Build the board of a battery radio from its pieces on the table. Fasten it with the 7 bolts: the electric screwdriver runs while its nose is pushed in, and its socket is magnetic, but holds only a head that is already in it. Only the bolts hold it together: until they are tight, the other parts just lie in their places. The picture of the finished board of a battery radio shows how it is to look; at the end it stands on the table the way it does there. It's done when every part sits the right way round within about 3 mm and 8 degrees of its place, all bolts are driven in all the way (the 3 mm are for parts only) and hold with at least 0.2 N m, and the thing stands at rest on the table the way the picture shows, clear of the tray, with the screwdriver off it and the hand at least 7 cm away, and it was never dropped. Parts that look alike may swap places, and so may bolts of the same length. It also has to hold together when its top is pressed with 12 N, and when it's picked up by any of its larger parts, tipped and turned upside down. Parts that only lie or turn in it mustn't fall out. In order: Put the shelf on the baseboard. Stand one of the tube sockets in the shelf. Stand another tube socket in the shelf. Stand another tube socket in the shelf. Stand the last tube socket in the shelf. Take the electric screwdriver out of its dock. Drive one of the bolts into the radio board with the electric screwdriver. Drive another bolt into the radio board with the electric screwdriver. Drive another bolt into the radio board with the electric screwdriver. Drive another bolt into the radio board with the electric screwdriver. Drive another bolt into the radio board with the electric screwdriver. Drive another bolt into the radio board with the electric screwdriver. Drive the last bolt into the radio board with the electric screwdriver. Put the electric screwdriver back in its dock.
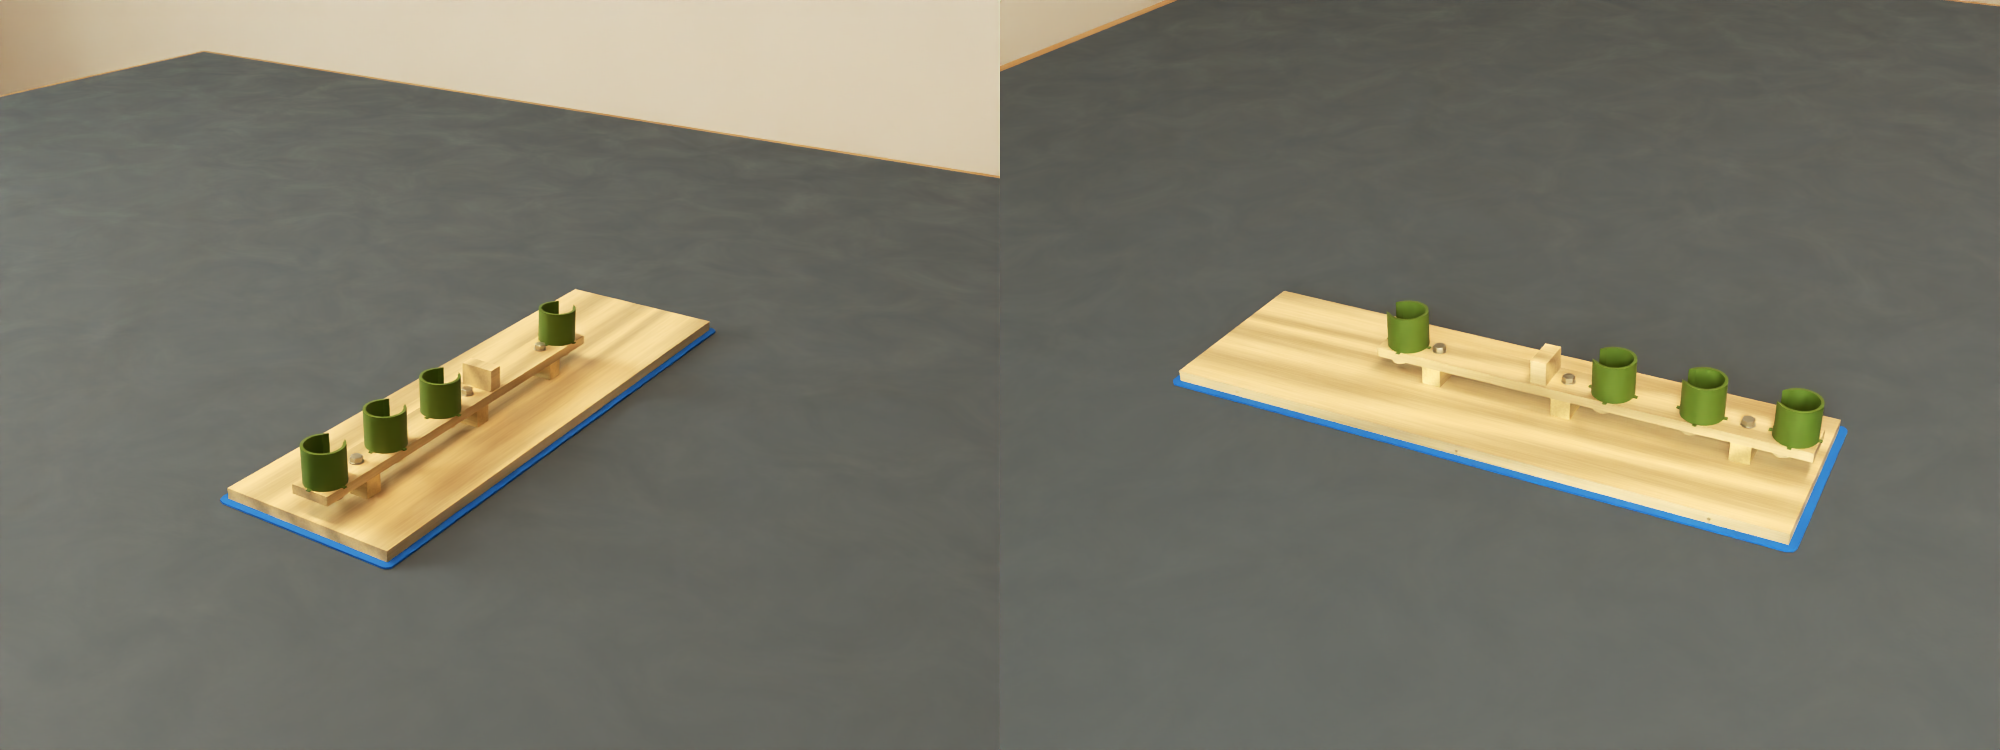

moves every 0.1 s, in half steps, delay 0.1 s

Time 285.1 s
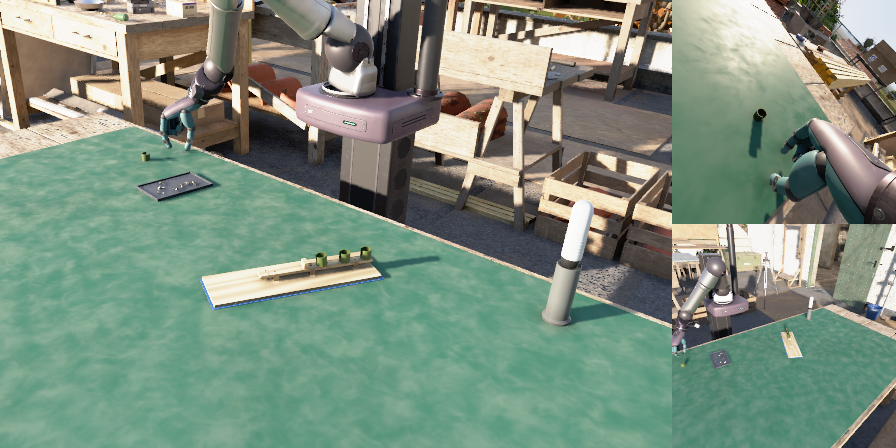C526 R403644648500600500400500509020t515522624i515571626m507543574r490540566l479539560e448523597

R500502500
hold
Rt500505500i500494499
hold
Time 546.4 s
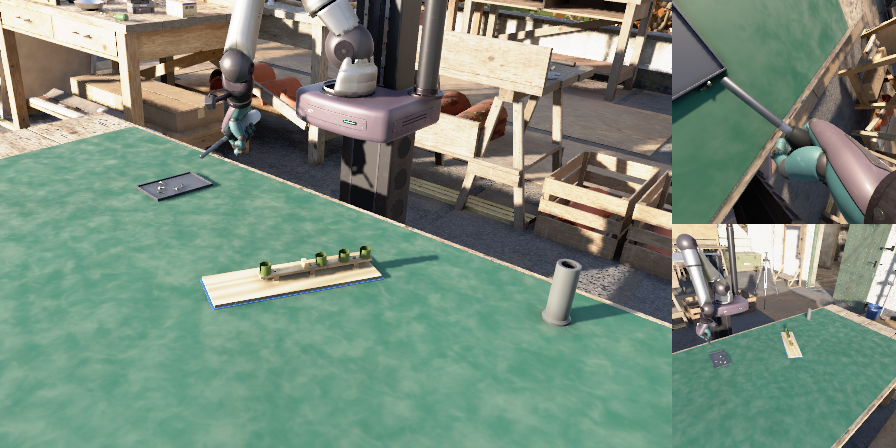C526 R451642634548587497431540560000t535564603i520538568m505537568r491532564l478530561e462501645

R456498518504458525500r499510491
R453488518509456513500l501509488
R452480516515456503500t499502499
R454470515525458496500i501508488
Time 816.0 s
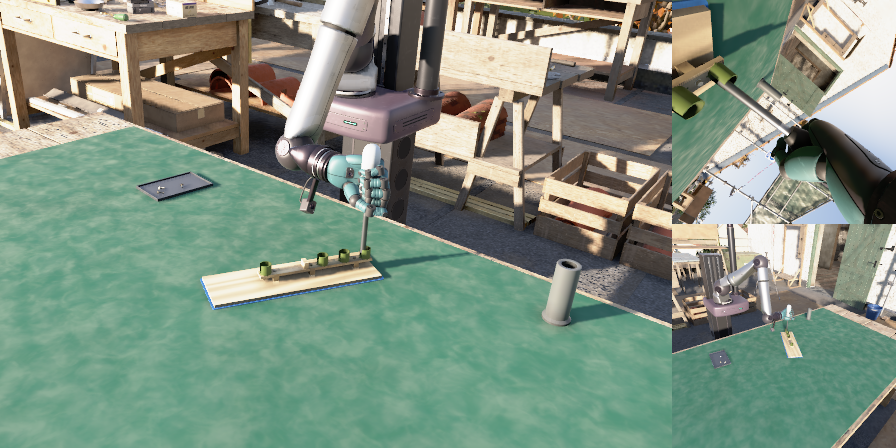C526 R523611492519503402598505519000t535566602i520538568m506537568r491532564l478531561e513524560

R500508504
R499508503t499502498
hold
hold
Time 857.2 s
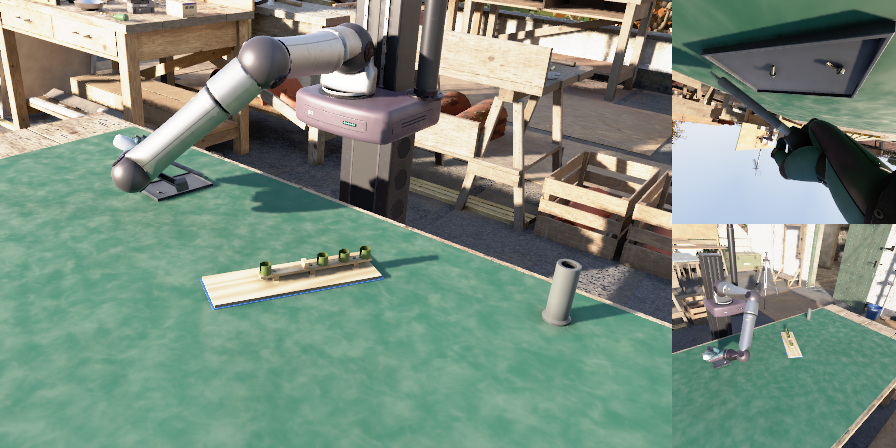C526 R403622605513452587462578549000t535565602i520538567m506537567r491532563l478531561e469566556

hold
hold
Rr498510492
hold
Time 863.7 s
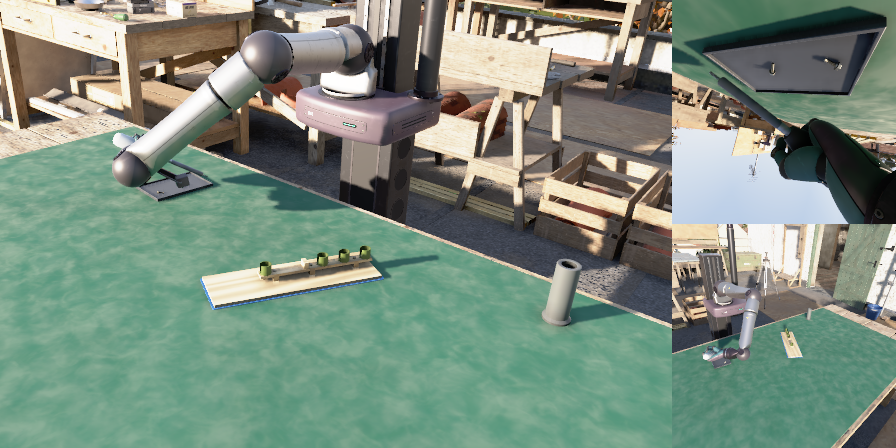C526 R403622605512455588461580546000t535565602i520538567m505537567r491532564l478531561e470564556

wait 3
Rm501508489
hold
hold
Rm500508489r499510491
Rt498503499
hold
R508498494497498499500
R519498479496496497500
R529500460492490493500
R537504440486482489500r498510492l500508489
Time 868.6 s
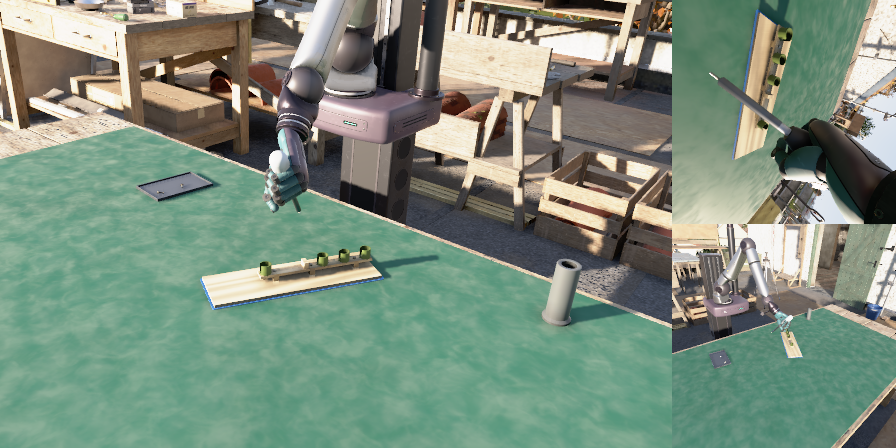C526 R474616501430554452571539441000t535565602i520538567m506537567r490532564l478531561e516501582

R570458470458466497500m499508489
R568460474458468497500
R568464479456468498500
R567466481456468498500t499503498
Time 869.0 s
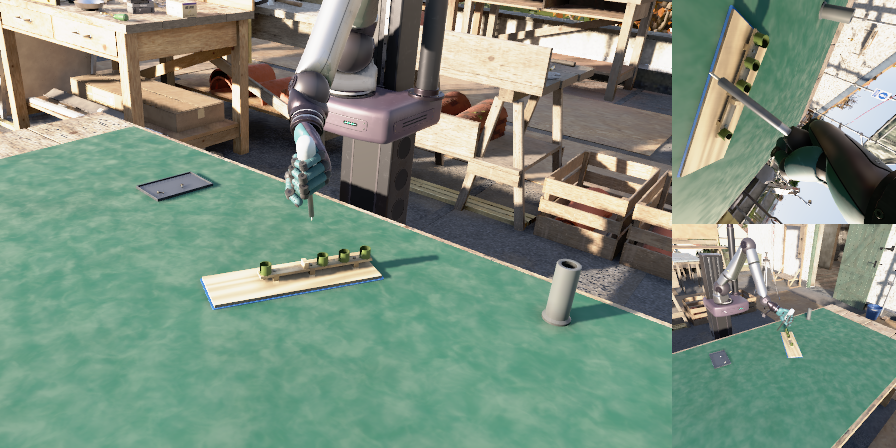C526 R485609495442541430581526448000t535565602i520538567m505537567r491532564l478531561e517502582

R566470484454470499500m500508489
R564472489454472499500
R561476491454474499500r500510491
R559482492456474498500l501509489
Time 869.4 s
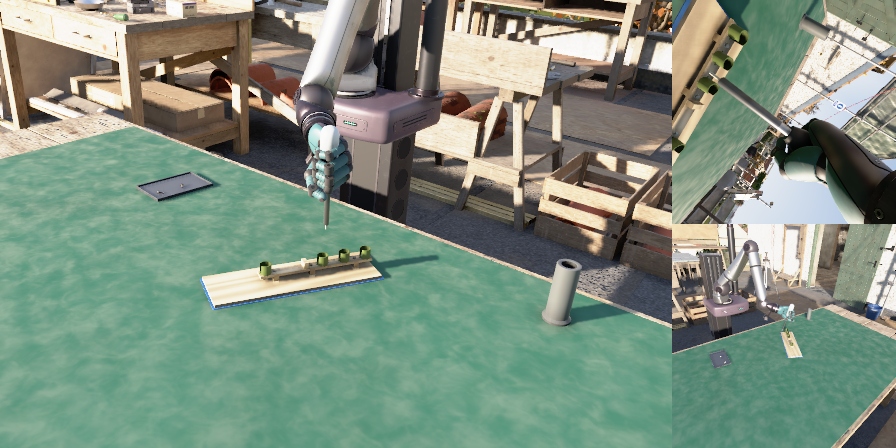C526 R496604491455523414589514457000t535565602i520538567m505537567r491532564l478531561e518505577

R548498493463478499500i501508490
R534518496474484498500
R520532499r499510492
R509536500493496499500
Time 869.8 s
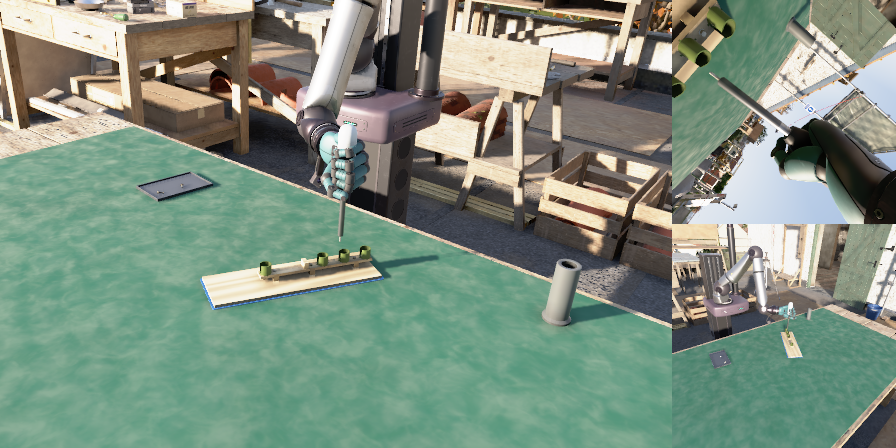C526 R504602490465504406594506466000t535565602i520539567m505537567r491532563l478531561e518513569

R503528501
hold
Rt498503498
R500500504502500499500
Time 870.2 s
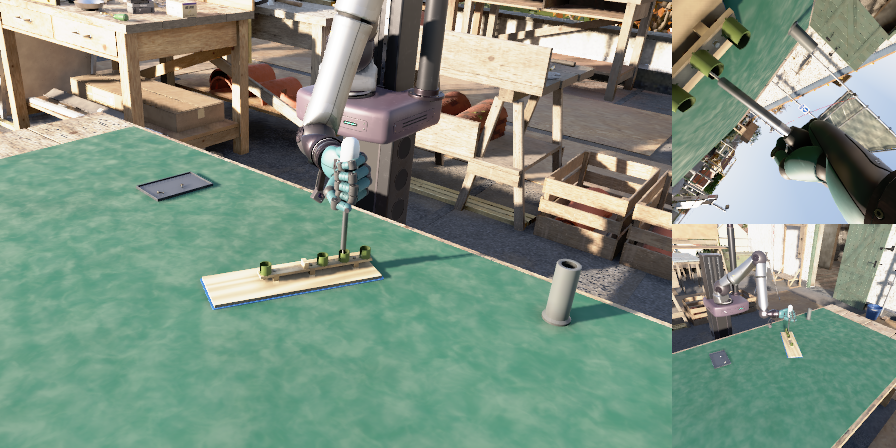C526 R505607489467501406594505467000t535565602i520539567m505537567r491532564l478531561e518518564

Rm501508489
hold
hold
R499498503502500499500i501507489m500508489
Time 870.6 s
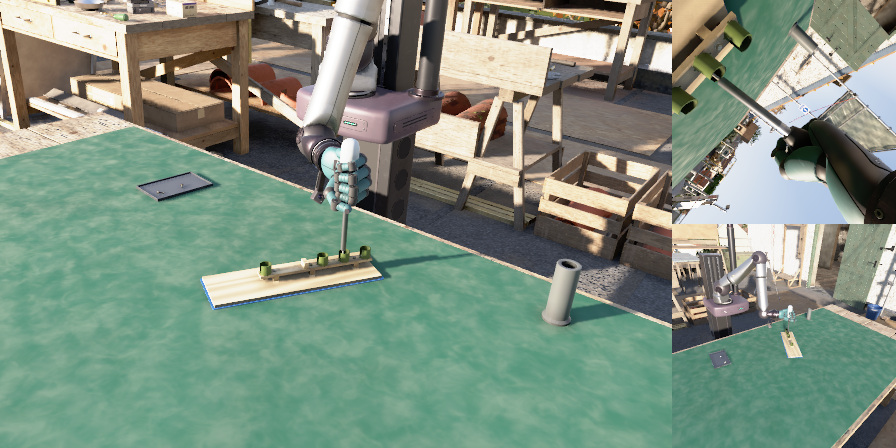C526 R505608489467501406594505467000t535565601i520539567m506537567r491532564l478531561e518518564

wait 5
Rt499503499
Rr498510492l500508489
hold
hold
Rm499508489
hold
hold
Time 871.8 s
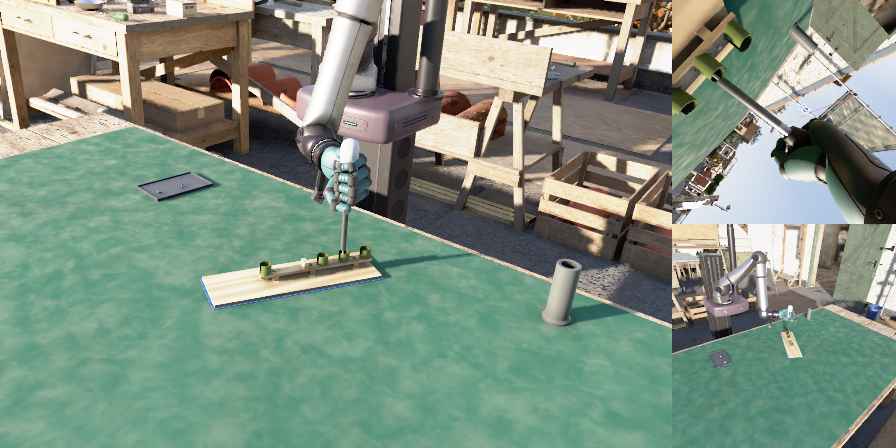C526 R505608489467502406594505467000t535565602i520539567m505537567r490532564l478531561e518518564

Rm500508489
Rr499510492
Rt499504497
hold
Rr500510491
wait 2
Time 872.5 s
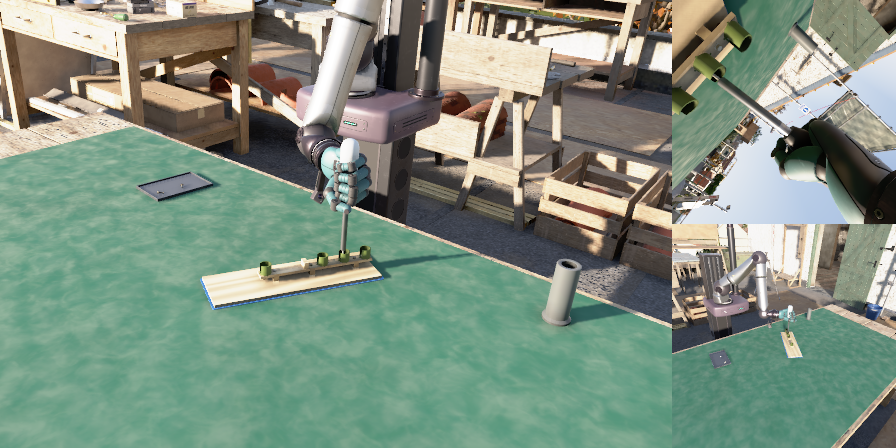C526 R505608489467502406594505467000t535565602i520539567m505537567r491532564l478531561e518518564

hold
hold
Rr499510492
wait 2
Rt499503498l501509488
hold
Rm501508489
hold
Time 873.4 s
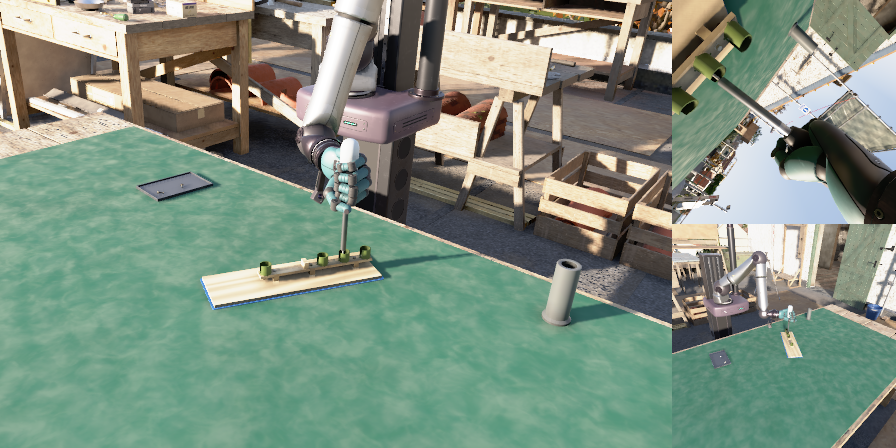C526 R505608489467502406594505467000t535565602i520539567m506537567r491532564l478531561e518518564

hold
Rm500508489
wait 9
Rm499508489r498510492
hold
hold
Rl500508489
Ri502507489m500508489
Rr499510492
hold
hold
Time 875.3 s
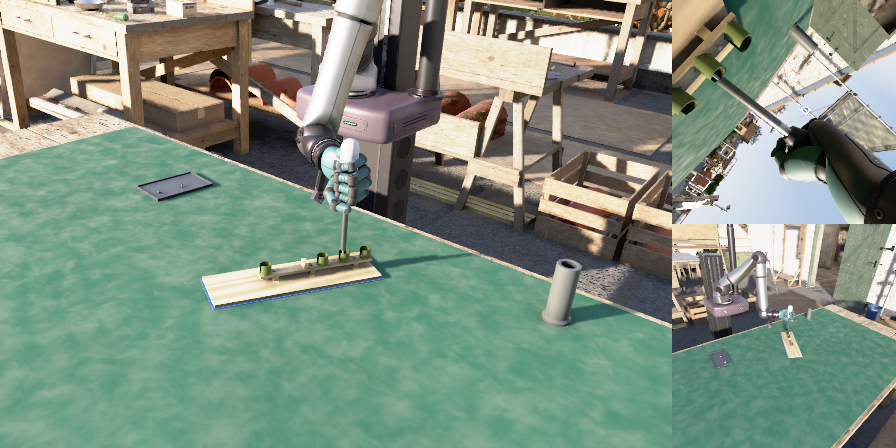C526 R505608489467502406594505467000t535565602i521538567m505537567r490532564l478531561e518518564

hold
Ri501507489
hold
Rr500510492
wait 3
R499498503
R498502505502500499500
R498504505m501508489
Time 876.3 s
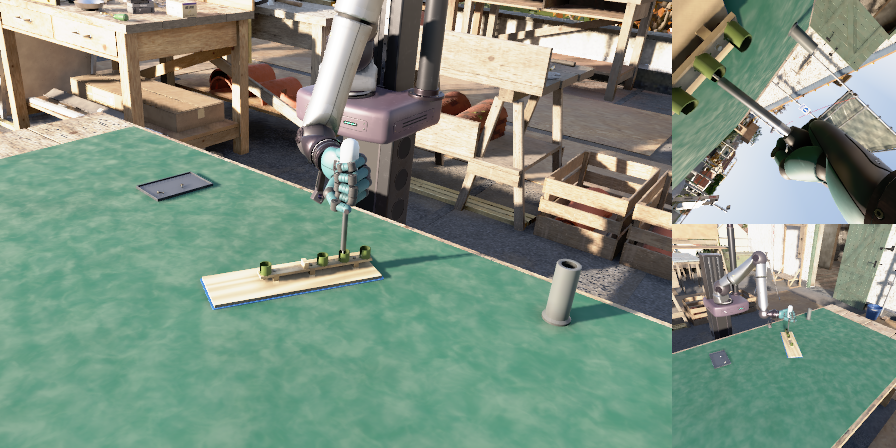C526 R505608489467502406594505467000t535565602i520539567m505537567r491532564l478531561e518518564

R497506504i500507489
R497506504r499510491
Rm500508489
R499504503
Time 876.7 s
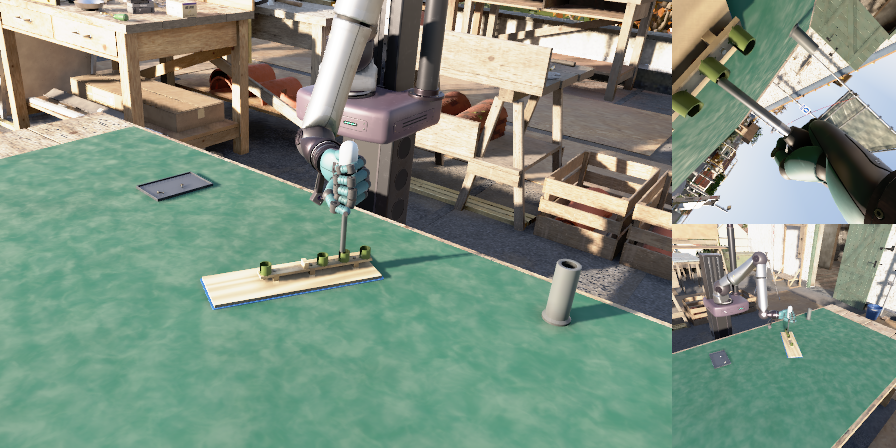C526 R505609490467502406594505467000t535565602i520539567m506537567r491532563l478531561e518519564

R499504503
Rl501509488
R499502503
R499502503
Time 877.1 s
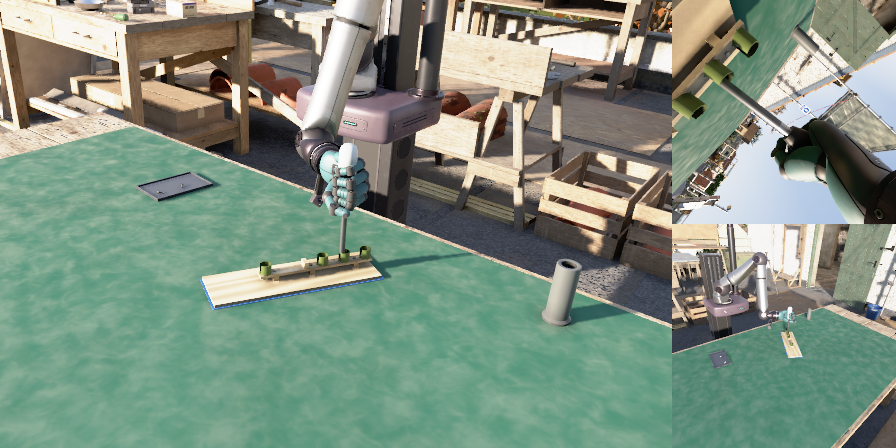C526 R505610490467502406594504467000t535565602i520539567m506537567r491532563l478531561e517520563

Ri501507489
Rr498510492
hold
hold
hold
Rt500503498m499508489r499510492
hold
hold
Rt499503498m500508489
hold
hold
Ri502507489
Rr500510492
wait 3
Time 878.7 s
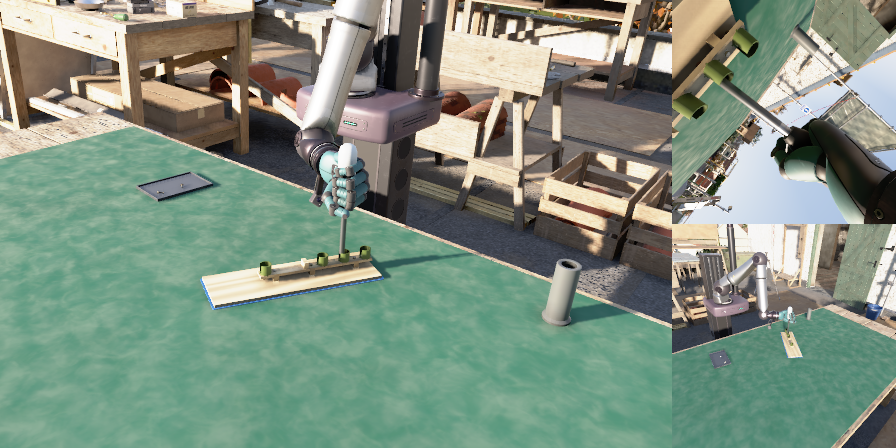C526 R505610489467503406594504467000t535565602i520538567m505537567r491532564l478531561e517520563

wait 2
Ri501507489l500508489
Rr499510492
hold
R500498504m501508489
R501496502
R501494502i500508489
hold
R499496503m500508489
R499498503l501509489
R499502503t498503498
hold
Ri501507489
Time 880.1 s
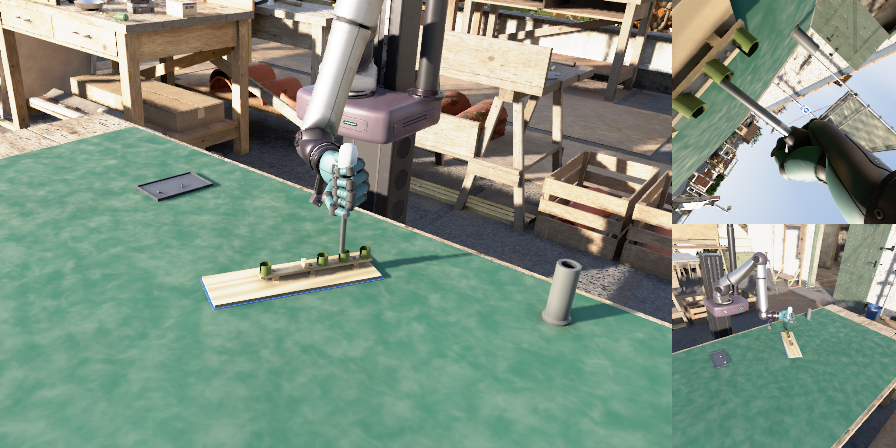C526 R505610489467502406594505467000t535565602i520539567m506537567r491532564l478531561e517520563

R499500503
hold
Rr498510492
Rm499508489
